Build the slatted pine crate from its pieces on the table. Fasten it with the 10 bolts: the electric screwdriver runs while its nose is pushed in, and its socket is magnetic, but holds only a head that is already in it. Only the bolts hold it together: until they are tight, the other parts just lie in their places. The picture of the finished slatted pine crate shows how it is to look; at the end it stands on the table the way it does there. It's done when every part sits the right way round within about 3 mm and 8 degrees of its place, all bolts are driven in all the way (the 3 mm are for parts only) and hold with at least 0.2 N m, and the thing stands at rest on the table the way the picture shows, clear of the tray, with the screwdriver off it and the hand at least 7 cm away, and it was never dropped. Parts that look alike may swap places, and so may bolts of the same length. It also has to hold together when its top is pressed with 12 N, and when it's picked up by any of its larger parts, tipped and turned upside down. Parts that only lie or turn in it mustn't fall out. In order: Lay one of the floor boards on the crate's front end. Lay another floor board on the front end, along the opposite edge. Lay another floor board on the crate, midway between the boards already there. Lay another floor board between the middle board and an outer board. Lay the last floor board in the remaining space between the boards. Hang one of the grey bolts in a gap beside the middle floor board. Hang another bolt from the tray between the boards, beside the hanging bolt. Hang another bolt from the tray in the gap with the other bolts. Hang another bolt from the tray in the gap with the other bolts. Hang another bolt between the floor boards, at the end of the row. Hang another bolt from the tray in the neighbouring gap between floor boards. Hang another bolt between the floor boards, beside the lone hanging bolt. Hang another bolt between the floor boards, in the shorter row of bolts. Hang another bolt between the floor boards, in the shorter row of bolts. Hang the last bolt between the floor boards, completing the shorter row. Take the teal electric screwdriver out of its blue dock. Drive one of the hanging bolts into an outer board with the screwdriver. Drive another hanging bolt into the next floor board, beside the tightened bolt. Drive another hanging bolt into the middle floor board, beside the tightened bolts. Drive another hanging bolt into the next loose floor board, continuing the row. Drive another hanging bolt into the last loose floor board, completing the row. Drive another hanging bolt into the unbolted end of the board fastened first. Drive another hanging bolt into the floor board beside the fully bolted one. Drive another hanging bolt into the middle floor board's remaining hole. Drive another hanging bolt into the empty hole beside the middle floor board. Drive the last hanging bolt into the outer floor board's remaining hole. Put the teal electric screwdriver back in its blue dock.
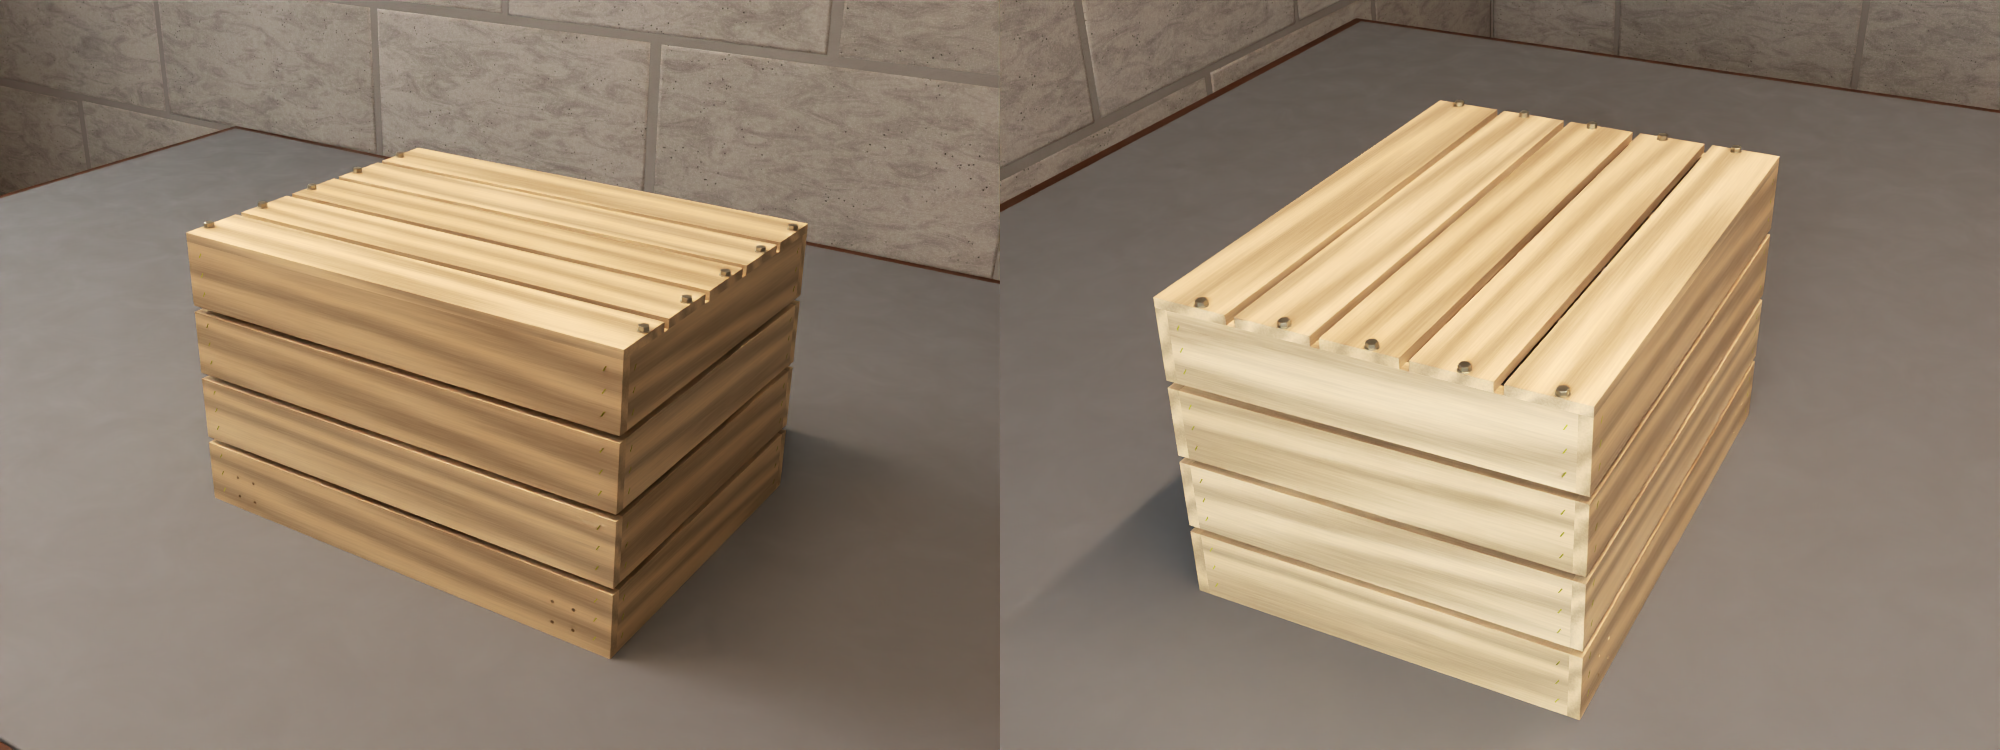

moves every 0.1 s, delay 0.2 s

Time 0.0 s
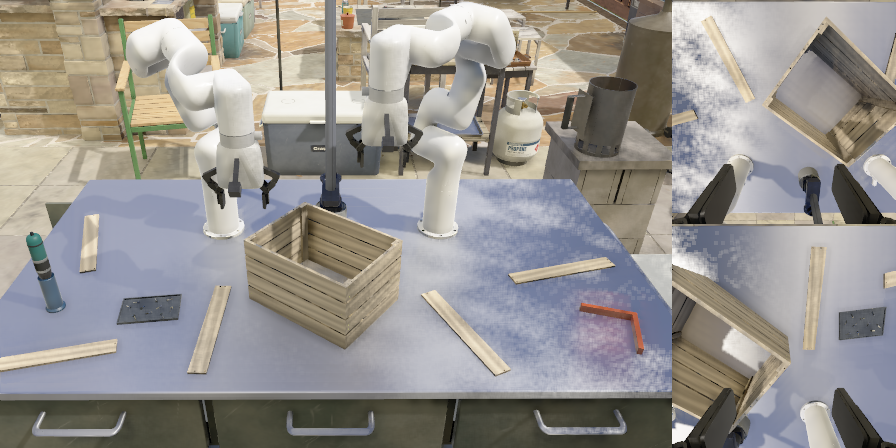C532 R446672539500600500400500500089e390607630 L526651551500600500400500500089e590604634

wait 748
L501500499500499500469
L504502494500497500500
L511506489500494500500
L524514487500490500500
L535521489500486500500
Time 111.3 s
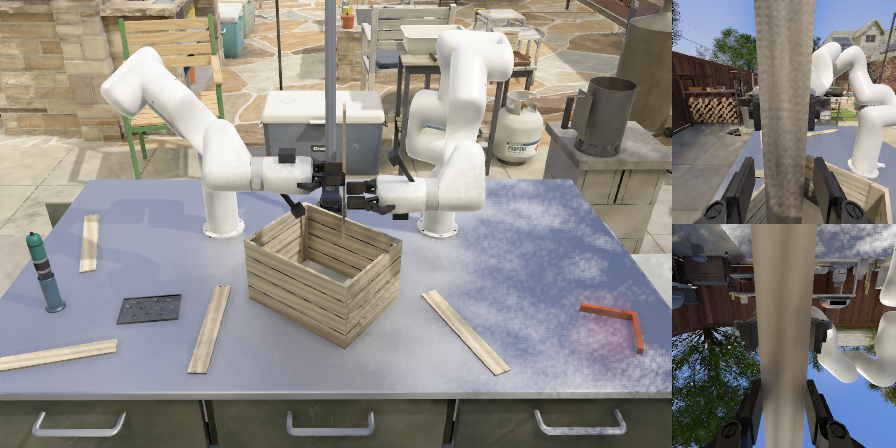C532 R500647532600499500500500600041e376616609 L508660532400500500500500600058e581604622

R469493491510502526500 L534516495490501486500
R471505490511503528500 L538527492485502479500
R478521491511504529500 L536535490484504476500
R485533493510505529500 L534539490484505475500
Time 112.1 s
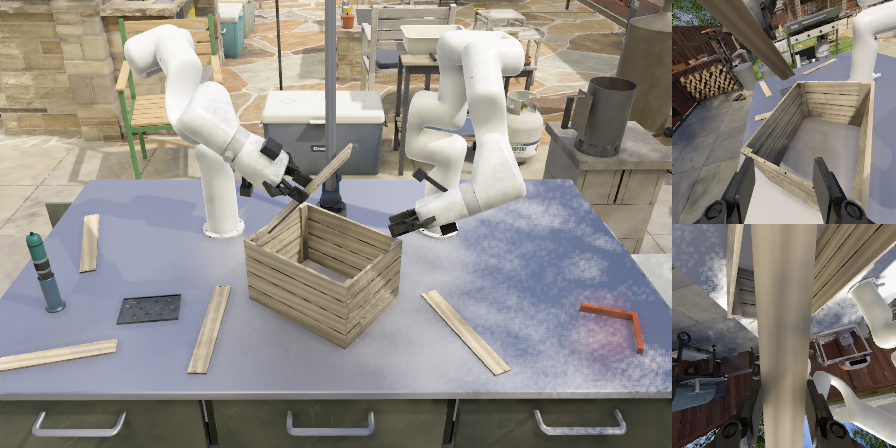C532 R481656527576565500519478596041e394606625 L534680526410544500514530594058e582604621

R495540500505510529500 L535540489487512474500
R496539501505510530500 L535542489489513474500
R497537500504511529500 L534541489490514475500
R497533499502510526500 L531540490491516475500
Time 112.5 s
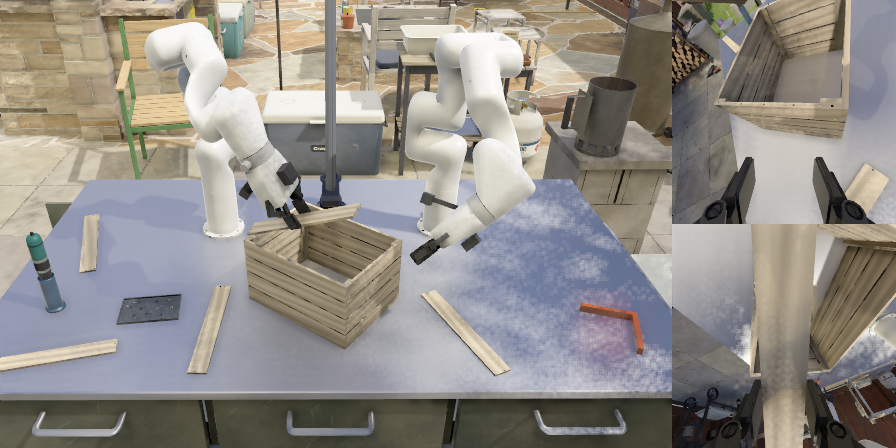C532 R478673526543590500541481589041e407604622 L550697522432573500542539582058e580604617

R498528500500508522500 L529539492492516475500
R500521501500506515500 L528540492494516474500e483506482
R501515501500502507500 L529542493495516474500
R499508499 L523538494497516477500
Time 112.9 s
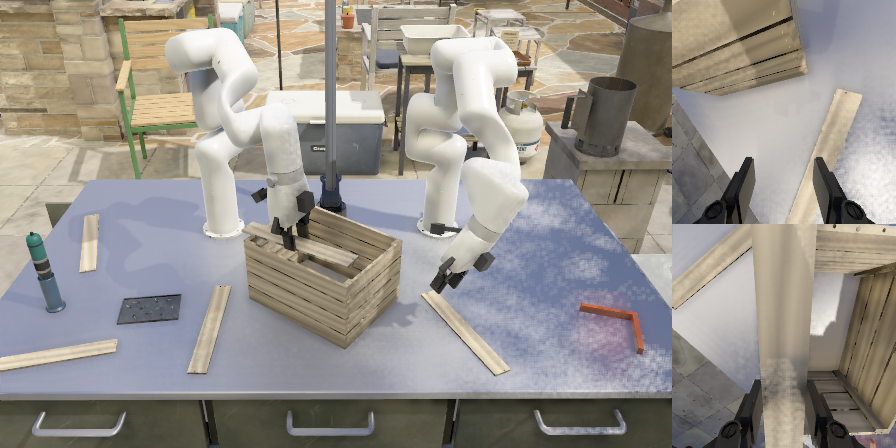C532 R477687526506600500559496581041e421605617 L564714517463593500571529564058e576606610

R500504501 L518533495498513481500
L509525496499509487500
L503517499
L500509500
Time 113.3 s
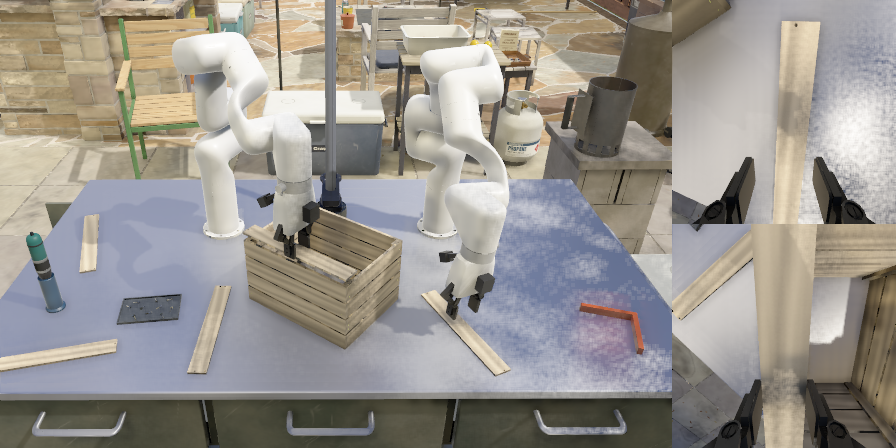C532 R477692526500600500560500580041e424605616 L575730514495600500590504544058e568610601

L500505501
hold
hold
hold
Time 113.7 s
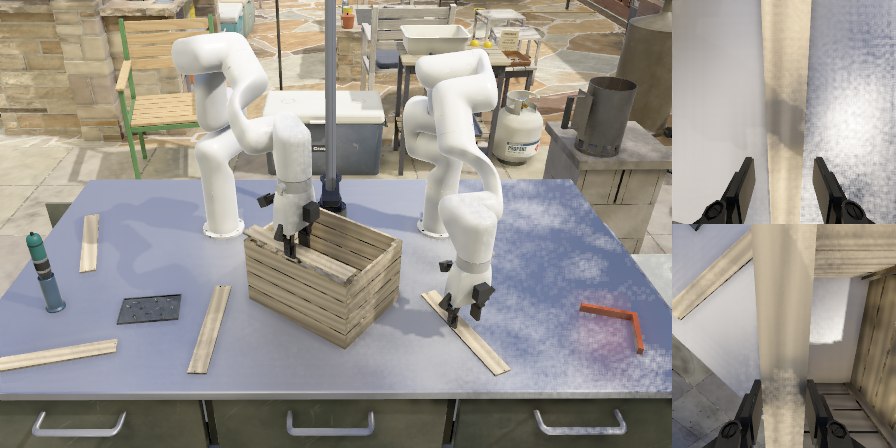C532 R477692526500600500560500580041e424605616 L576735514500600500591500542058e565612598

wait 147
R500503499 L500503500
R500507499 L500509500
R500508499500501500500 L500513500
R500505499 L501514500
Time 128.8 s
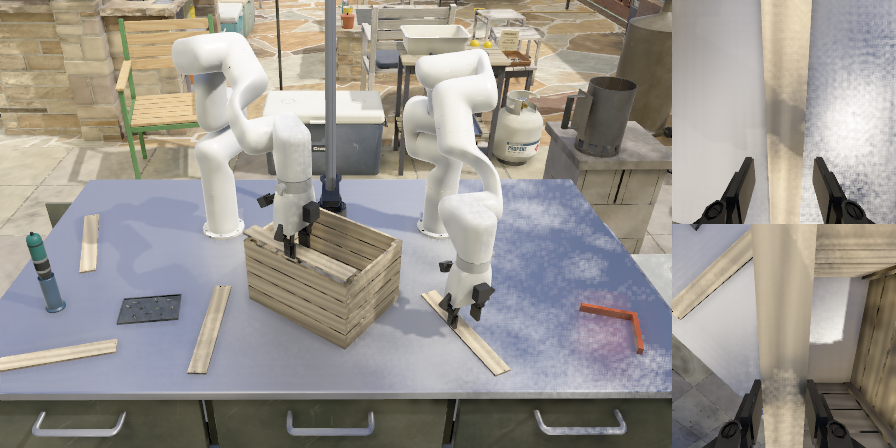C532 R477692526500600500560500580041e424605616 L576736514500600500591500542058e565612597

R500503499 L500510500
R499503500 L500505501500500500475
R500502500
R500501500
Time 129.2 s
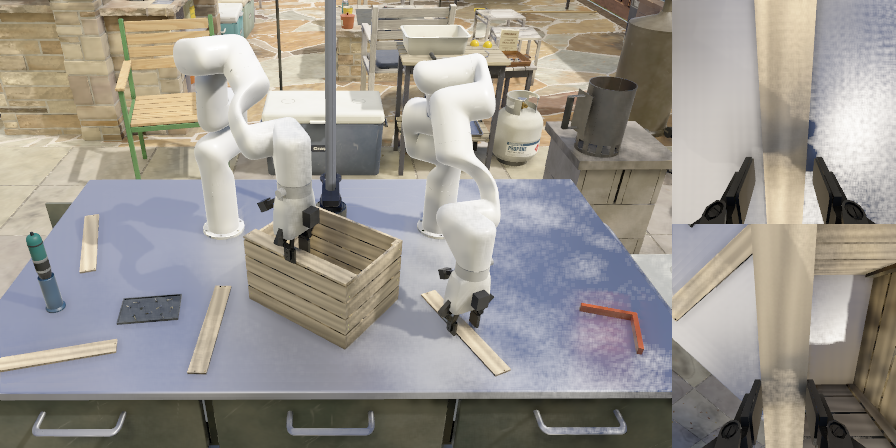C532 R477695526500600500561500579041e425606615 L576741514500600500591500542058e564614594

R500501500 L500500500
R500502500500500500514
R500502500501500500510
hold
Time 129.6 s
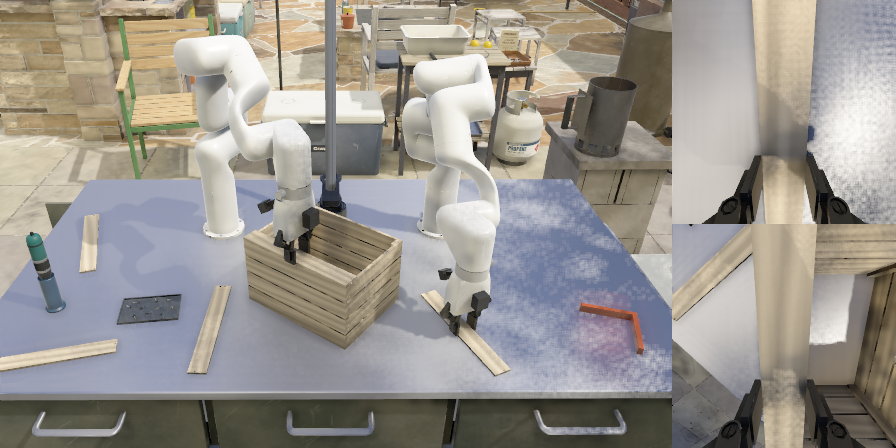C532 R477695526500600500561500579041e425606615 L576741514500600500591500542042e564614594

hold
R501499500
hold
hold
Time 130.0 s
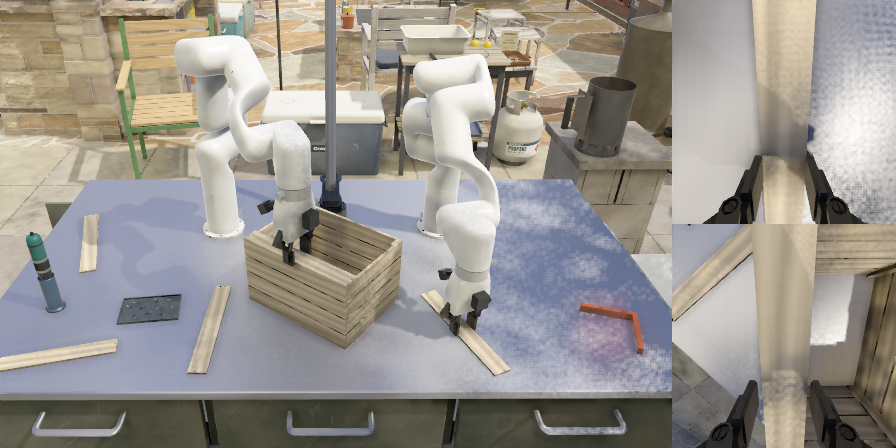C532 R477696525501600500561499579052e426606615 L576741514500600500591500542042e564614594

L500499500
L500497500
L500491499
L501485499
L500478501495504504500
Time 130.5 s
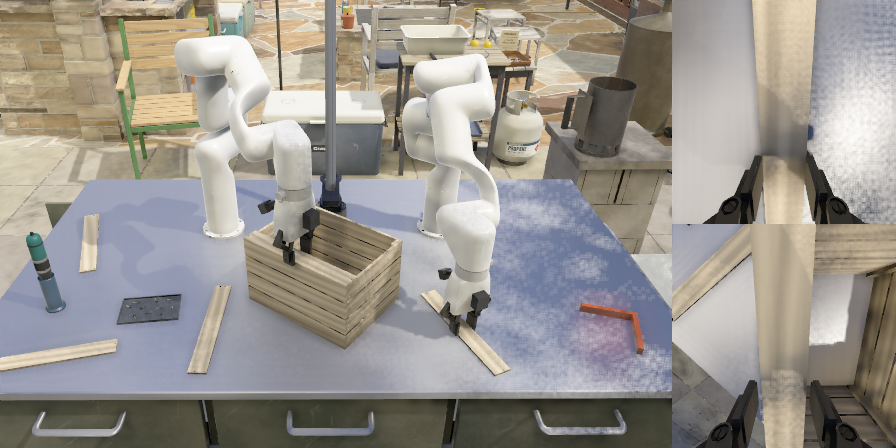C532 R477696526500600500561499579052e426606615 L576741514500600500591500542042e564614594

L497470503489511512500
L496465505484514517500
L495462507481516518500
L494464509480516517500
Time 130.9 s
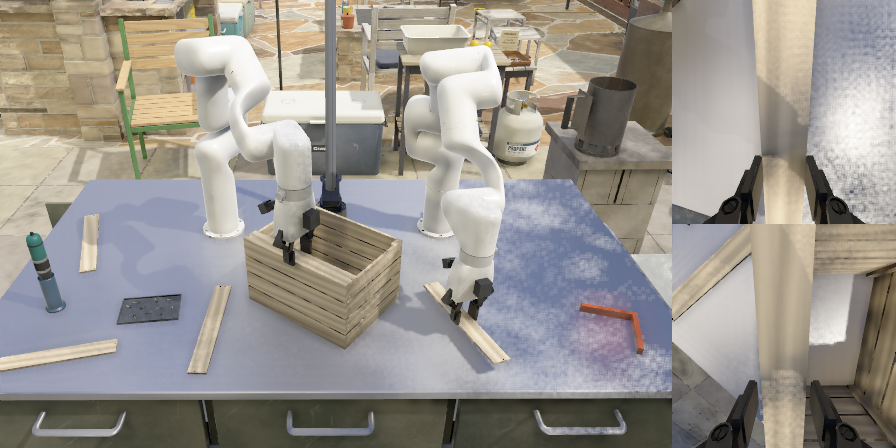C532 R477696526500600501561499579052e426606615 L576732515492599493593510534042e570609602

L496462510478516517500
L496462511477515516500
L495461511475514515500e526501544
L493461511474513514500
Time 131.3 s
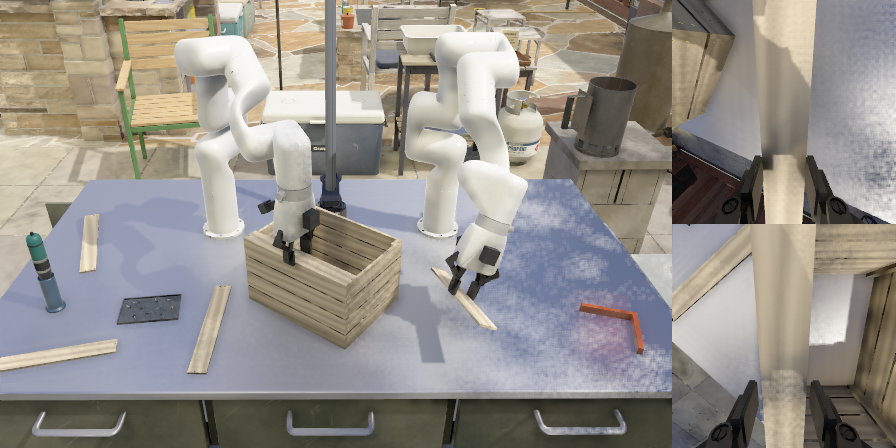C532 R477696526500600501561499579052e426606615 L573715519463588470591540504042e581604621

L495461511474512514500
L495463511474511512500
L495465510475509511500
L495473508480506508500
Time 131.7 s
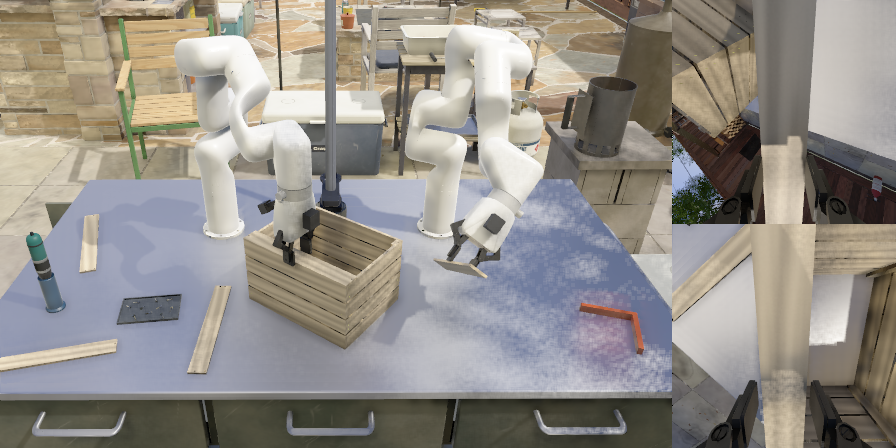C532 R477696526500600501561499579052e426606615 L571698523439561450579553469042e593606640

L498482506486504505500
L498491504493503503500
hold
hold
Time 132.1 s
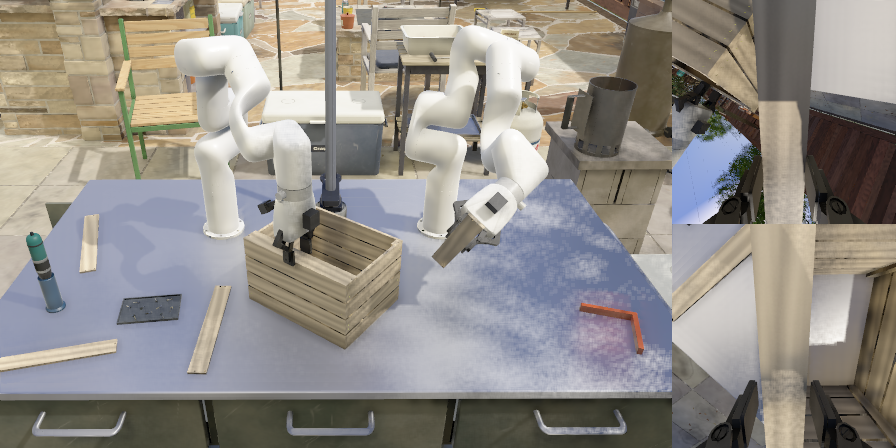C532 R477696526500600501561499579052e426606615 L569686527427537442568549446042e599610651

hold
hold
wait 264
R500498500 L498500501501499500500
R500492500 L493500504505498499500
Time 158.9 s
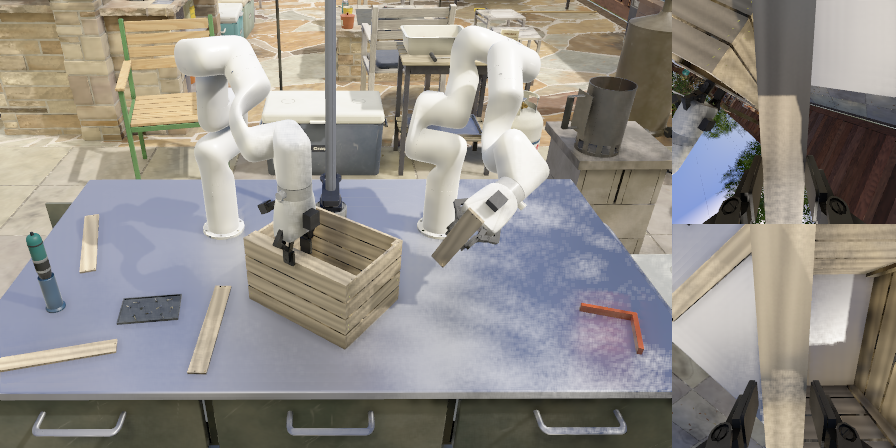C532 R477696526500600500561499579052e426606615 L569686527426535442567549444042e600610651

R497483499499502500506 L484499509512497499500
R489474496499507500500 L472500515520494497500
R478476491500512500500 L463500519525490496500
R467491485501515500500 L460499520527488495500
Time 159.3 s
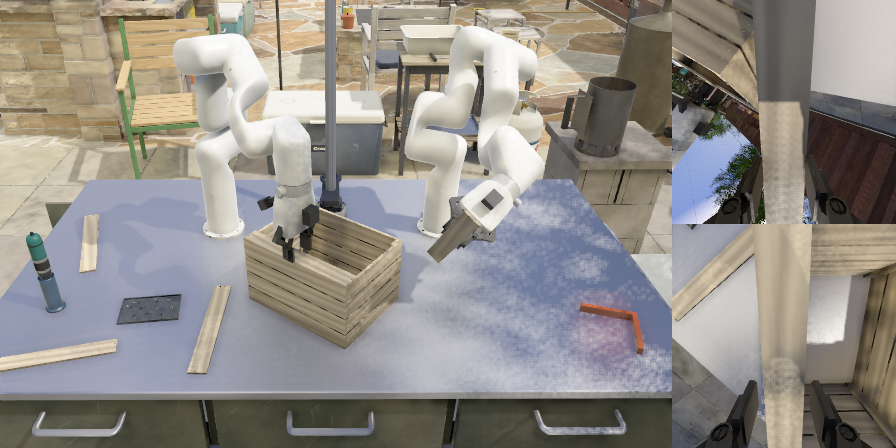C532 R477692526500600500562500579052e424605615 L566685529428540444569553450042e599611655

R460508483501516500500 L460499521527487494500
R457518482500516500500 L460499522527485493500
R459522482500516500500 L460499522527483493500
R459527485500516500500 L460498523526482492500
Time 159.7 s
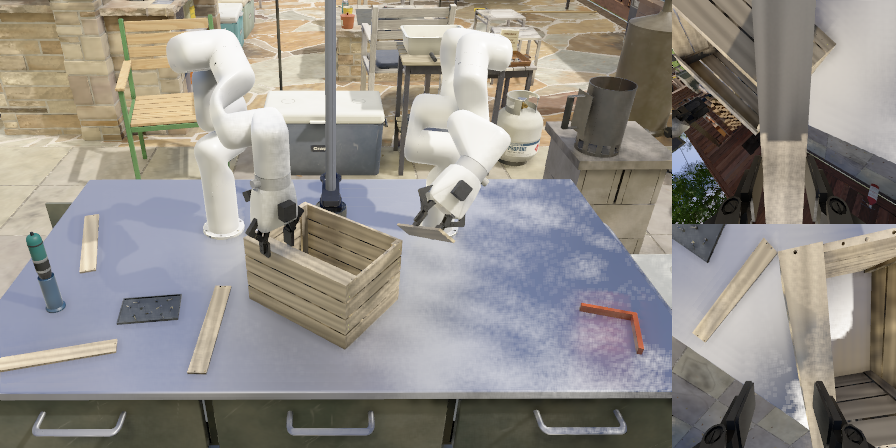C532 R464688520500600500577499564058e421605616 L550685538441565453578560485042e590613665

R459529486500516500500 L459498525525480490500e467503504
R461532486500516500500e513504488 L459500525524478489500
R464536486500516501500 L456502524523478488500
R466537485499516501500 L456504523521477487500
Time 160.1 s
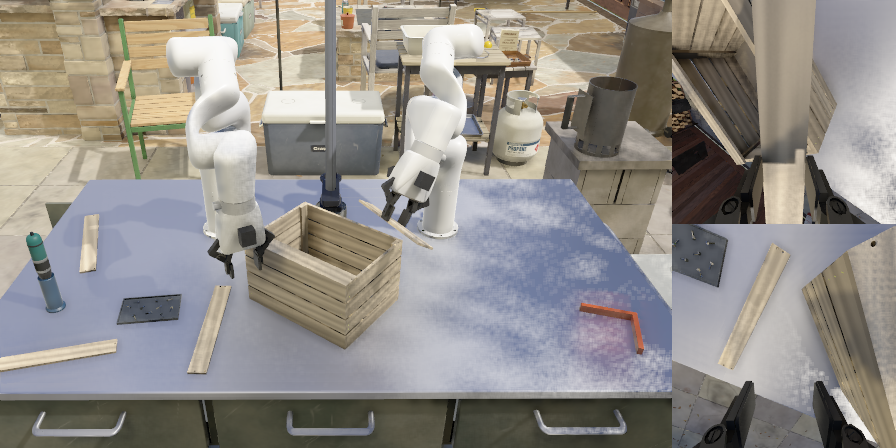C532 R445699513501600500590499544058e422606612 L532685548462587469583547530042e576615670

R468539485499517500500 L456504523519477486500
R473542489500517500500 L462508520516480487500
R479542491499516500500 L471512515512483489500
R485539493499514500500 L484513510507490493500
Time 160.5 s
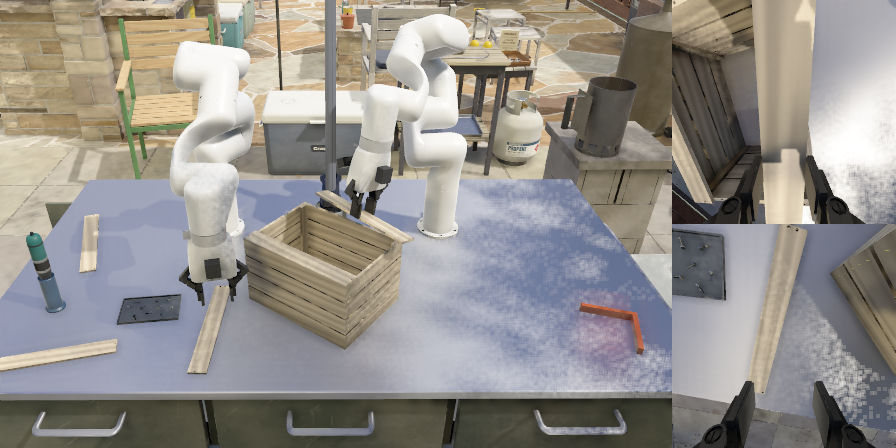C532 R430715507500600500598500520058e430610603 L514686559489599490572515568042e565612661

R492532496499511500500 L495510504
R497523498 L499506501
R498515501
R499506501 L500500500
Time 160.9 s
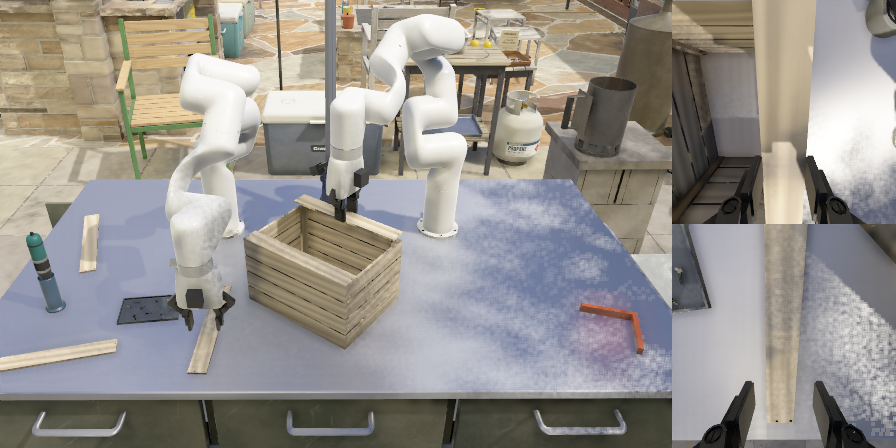C532 R423731504500600500600500498058e436616593 L506691563501600500561499579042e561609652

R501503502500500500500
R501500500
hold
hold
